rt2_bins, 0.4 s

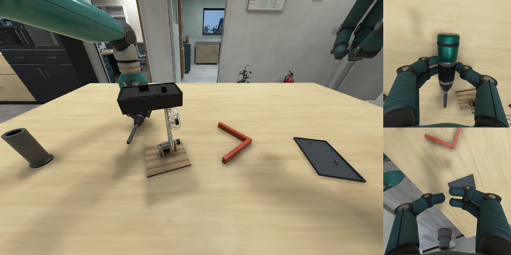R 427 -254 253, -1 -1 -100, 87 -50 0, 6, tips 0 -12 129, 12 11 131, -12 11 131. L 616 188 50, -1 0 -100, 5 -100 0, 28, tips 0 22 144, 12 -22 146, -12 -23 146. Base. Head 0 35. Camera 196 0 283, 82 0 -58, 0 -100 0

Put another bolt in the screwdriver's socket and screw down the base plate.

0 128 128 128 128 128 128 241 128 128 128 128 128 128 128 128 128 118 147 174 128 129 91 229 128 128 128 128 128 128 128 128 128 128 128 128 128 128
